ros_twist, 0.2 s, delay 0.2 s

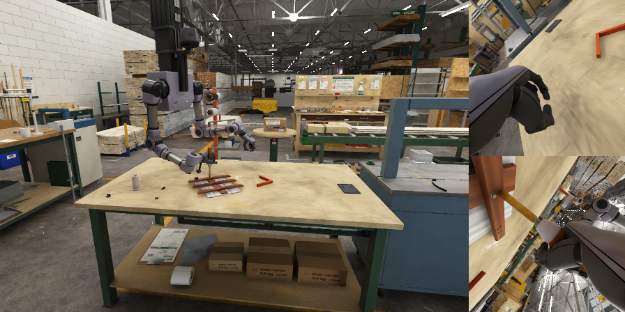R 383 -9 908, 73 68 -11, -69 72 -11, 0, tips 35 63 103, 21 37 68, 5 36 68, -11 32 64, -25 30 61. L 450 341 895, 0 0 -100, -99 -17 0, 1, tips 15 -35 109, 22 -58 110, 5 -44 74, -11 -40 66, -27 -37 59. Base. Camera 1264 -1452 1384, -45 85 -26, 88 47 0

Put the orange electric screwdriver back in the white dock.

right_twist: {linear: {x: -0.067, y: -0.005, z: 0.034}, angular: {x: 0.02, y: -0.54, z: 0.03}}
right_gripper: {position: 0.000}
right_thumb: {thumb_x: 0.000, thumb_y: 0.000, thumb_z: 0.000}
right_index: {index_x: 0.000, index_y: 0.000, index_z: 0.000}
right_middle: {middle_x: 0.000, middle_y: -0.005, middle_z: -0.004}
right_ring: {ring_x: 0.000, ring_y: 0.000, ring_z: 0.000}
right_little: {little_x: 0.000, little_y: 0.000, little_z: 0.000}
left_twist: {linear: {x: 0.000, y: 0.000, z: 0.000}, angular: {x: 0.00, y: 0.00, z: 0.00}}
left_gripper: {position: 0.001}
left_thumb: {thumb_x: 0.000, thumb_y: 0.000, thumb_z: 0.000}
left_index: {index_x: 0.000, index_y: 0.000, index_z: 0.000}
left_middle: {middle_x: 0.000, middle_y: 0.000, middle_z: 0.000}
left_ring: {ring_x: 0.000, ring_y: 0.000, ring_z: 0.000}
left_little: {little_x: 0.000, little_y: 0.000, little_z: 0.000}
cmd_vel: {linear: {x: 0.000, y: 0.000}, angular: {z: 0.00}}
